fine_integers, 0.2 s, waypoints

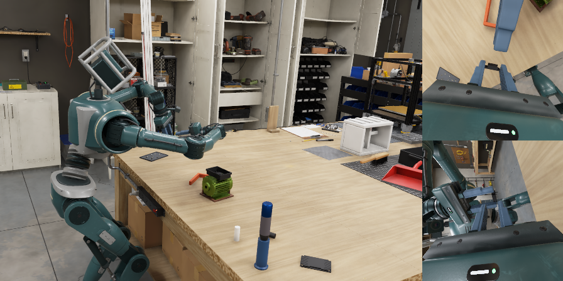R 411 -35 237, -66 71 -25, 34 0 -94, 24. L 376 6 228, 33 -1 -94, -71 -67 -24, 32. Base. Camera -435 -1807 795, 48 83 -28, 87 -49 6
41137,-3533,23734,-16073,-8839,3557,2439,37630,634,22845,-27175,12211,-4689,3240,0,0,0

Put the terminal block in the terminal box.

40681,-2991,23538,-16079,-8873,3508,2439,37580,119,23543,-27430,11456,-4753,2864,-8,12,0
